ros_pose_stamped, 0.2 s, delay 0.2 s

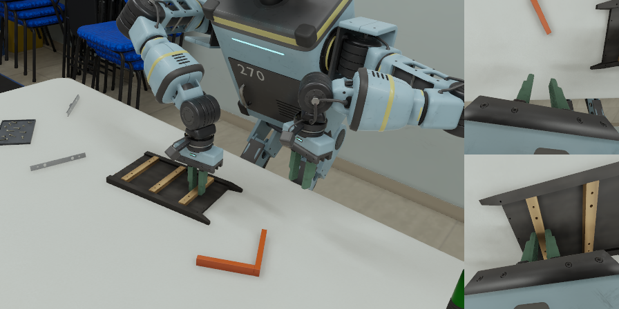R 464 61 783, -1 1 -100, 16 -99 -1, 15. L 391 298 888, 0 0 -100, -26 -97 0, 31. Base. Camera 1225 706 1461, -70 -51 -50, -62 78 8
right_pose: {position: {x: 0.4638, y: 0.0610, z: 0.7834}, orientation: {x: -0.997, y: -0.083, z: 0.003, w: 0.003}}
right_gripper: {position: 0.0154}
left_pose: {position: {x: 0.3906, y: 0.2983, z: 0.8877}, orientation: {x: 0.992, y: -0.129, z: 0.000, w: 0.002}}
left_gripper: {position: 0.0314}
base: {forward: 0.0000, left: 0.0000, turn_left: 0.000}

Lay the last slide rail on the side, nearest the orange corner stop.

right_pose: {position: {x: 0.4635, y: 0.0613, z: 0.7828}, orientation: {x: -0.997, y: -0.083, z: 0.003, w: 0.008}}
right_gripper: {position: 0.0324}
left_pose: {position: {x: 0.3911, y: 0.2986, z: 0.8874}, orientation: {x: 0.992, y: -0.129, z: 0.000, w: 0.002}}
base: {forward: 0.0000, left: -0.0001, turn_left: 0.000}
